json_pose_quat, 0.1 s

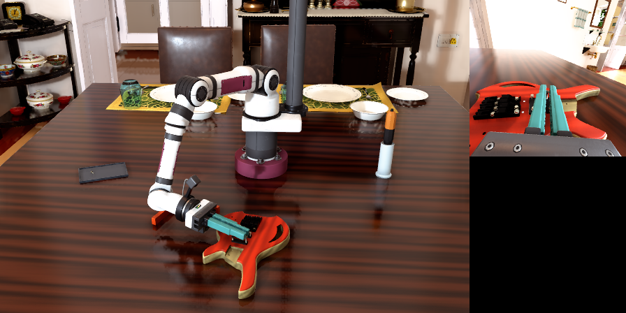R 455 -40 811, 45 89 -12, 89 -45 0, 6. Camera 1430 4 1467, -90 -6 -42, -6 100 -1
{"arm": {"position": [0.455, -0.040, 0.811], "rotation": [0.348, -0.639, -0.391, -0.564], "gripper": 0.006}}

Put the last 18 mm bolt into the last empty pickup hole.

{"arm": {"position": [0.455, -0.040, 0.807], "gripper": 0.004}}
